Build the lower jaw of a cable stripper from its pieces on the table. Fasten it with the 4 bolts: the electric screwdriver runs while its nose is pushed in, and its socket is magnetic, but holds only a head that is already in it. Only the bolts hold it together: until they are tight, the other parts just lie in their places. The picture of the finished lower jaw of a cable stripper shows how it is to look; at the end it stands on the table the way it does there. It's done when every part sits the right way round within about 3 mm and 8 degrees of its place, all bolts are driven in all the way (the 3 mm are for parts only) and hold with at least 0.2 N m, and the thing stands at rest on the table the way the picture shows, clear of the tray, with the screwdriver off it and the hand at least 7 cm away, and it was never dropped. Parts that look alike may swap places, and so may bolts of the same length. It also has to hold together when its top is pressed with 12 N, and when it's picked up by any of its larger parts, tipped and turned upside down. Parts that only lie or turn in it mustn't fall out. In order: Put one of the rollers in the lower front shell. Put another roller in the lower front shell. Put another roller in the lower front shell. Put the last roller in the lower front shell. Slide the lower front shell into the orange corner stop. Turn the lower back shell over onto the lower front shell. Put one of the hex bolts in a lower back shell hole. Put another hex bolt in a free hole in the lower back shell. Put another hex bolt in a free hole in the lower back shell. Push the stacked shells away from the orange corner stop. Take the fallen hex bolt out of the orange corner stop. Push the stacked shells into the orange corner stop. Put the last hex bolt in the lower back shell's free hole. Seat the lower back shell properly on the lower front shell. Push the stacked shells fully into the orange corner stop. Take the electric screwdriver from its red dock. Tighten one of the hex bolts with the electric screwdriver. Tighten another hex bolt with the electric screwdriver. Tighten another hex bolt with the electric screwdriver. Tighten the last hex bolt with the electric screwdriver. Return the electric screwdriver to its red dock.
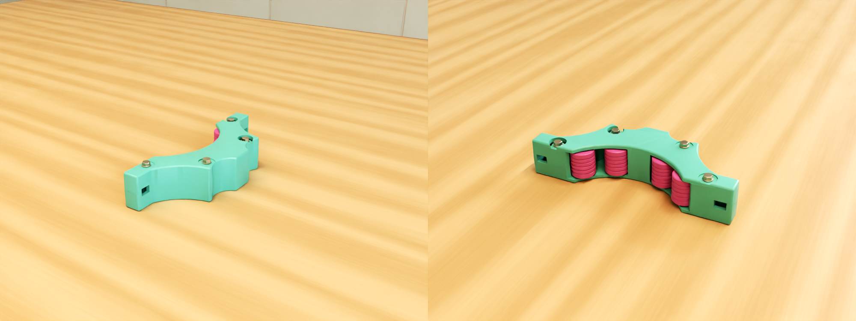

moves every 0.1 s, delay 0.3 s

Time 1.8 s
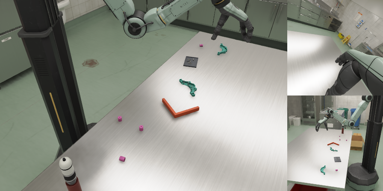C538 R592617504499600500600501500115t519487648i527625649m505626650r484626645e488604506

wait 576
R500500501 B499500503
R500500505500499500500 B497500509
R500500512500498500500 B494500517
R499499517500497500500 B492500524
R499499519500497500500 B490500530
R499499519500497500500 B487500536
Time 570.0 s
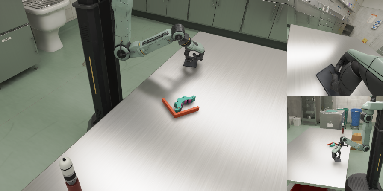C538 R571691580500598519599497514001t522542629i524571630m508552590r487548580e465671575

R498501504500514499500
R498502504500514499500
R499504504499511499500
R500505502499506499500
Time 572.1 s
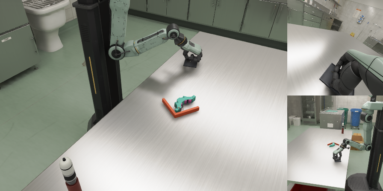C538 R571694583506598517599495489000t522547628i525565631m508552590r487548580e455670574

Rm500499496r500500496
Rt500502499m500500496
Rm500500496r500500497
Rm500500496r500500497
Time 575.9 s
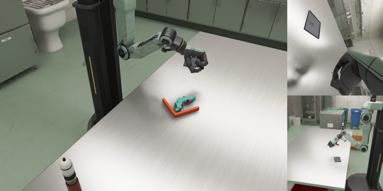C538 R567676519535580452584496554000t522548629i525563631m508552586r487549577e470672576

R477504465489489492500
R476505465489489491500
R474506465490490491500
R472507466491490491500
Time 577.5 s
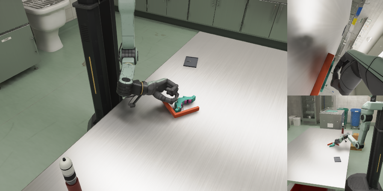C538 R536683473585530456546498589000t522548628i525563631m508552586r487549577e474670555

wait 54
R500501501501499499500
R500503501502498499500
R500503501502499500500
hold
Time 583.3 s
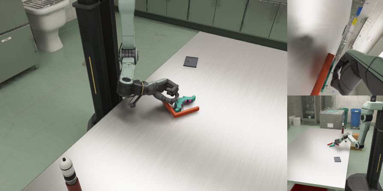C538 R536684473585530457546497589000t522548628i525563631m508552586r487549577e474670555

hold
hold
hold
hold
hold
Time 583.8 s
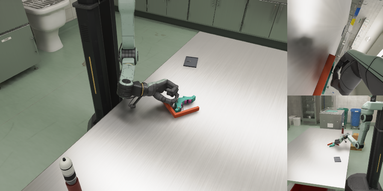C538 R536685474585531458545495589000t522548628i525563631m508552586r487549577e474670554

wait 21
R501500500499500500500
R501501500498500500500
R500501500498500500500
R500500500
hold
hold
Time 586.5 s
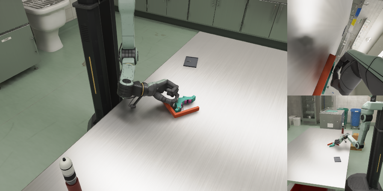C538 R536685474585530458545497589000t522548628i525563631m508552586r487549577e474670555

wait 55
R500501500
hold
R500501500
hold
hold
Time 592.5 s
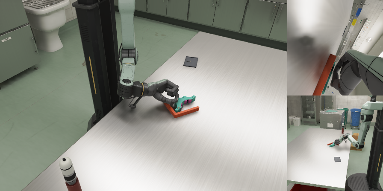C538 R536685474585530458545497589000t522548628i525563631m508552586r487549577e474670555

hold
hold
hold
hold
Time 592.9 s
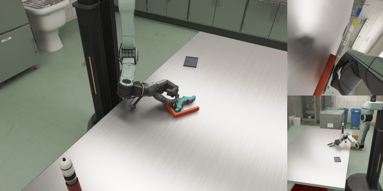C538 R536685474585530458545497589000t522548629i525563631m508553586r487549577e474670555

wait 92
R500500500500499500500
R500499500500498500500
R500499500500498500500
hold
hold
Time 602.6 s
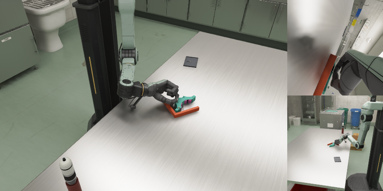C538 R536685474586530459544497590000t522548629i525563631m508553586r487549577e474670554

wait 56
R500500500500499500500
R500500500499497500500
hold
hold
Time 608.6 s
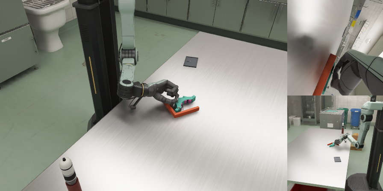C538 R536685474586530460543497590000t522548629i525563631m508553586r487549577e474670553

hold
hold
hold
hold
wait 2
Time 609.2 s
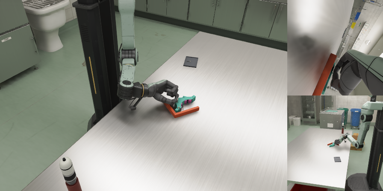C538 R536685474587530461541498591000t522548629i525563631m508553586r487549577e474670552

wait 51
R500501500
hold
R500501500
hold
hold
hold
hold
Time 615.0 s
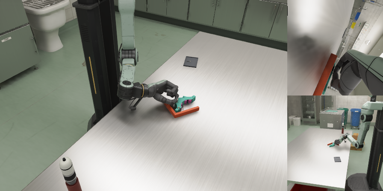C538 R536685474587530461541498591000t522547629i525563631m508553586r487549577e474670552

hold
hold
hold
hold
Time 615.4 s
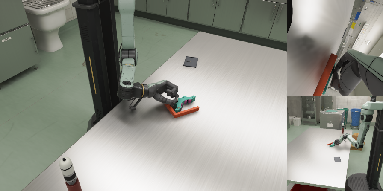C538 R536686474587530461541498591000t522547629i525563631m508553586r487549577e474670552

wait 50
Rt500501500
Rt500499500i500501500
hold
Rt500498500i500502500
Rt500496500i499506500m500500501r500500501
Rt500493500i499508500m500500502r500500502
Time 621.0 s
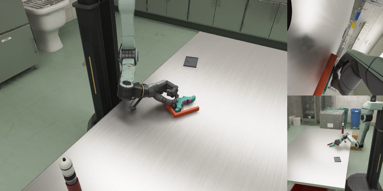C538 R536685474587530461541498591000t522547629i525563631m508553586r487549577e474670552

Rt500490501i498510500m500500503
Rt501489502i499510500
Rt500491500i499509500
Rt500496499
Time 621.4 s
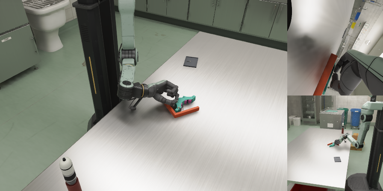C538 R536685474587530461541498591001t522541629i524571631m508553588r487549579e474670552

hold
Rr500499501
hold
hold
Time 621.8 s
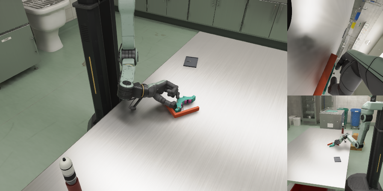C538 R536685474587530461541498591016t522532629i523581631m508553589r487549579e474670552

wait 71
R500499500
R500496500
R500492500e500492500
R500487500e500485500
R500484500e500481500
R500480500e500479500
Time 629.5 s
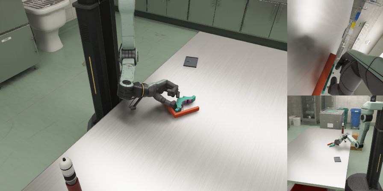C538 R536684474587530461541498591016t522532629i523581631m508553589r487548580e474669552

R500476500e500476500
R500473500e500472500
R500471500e500468500
R500468501e500463501
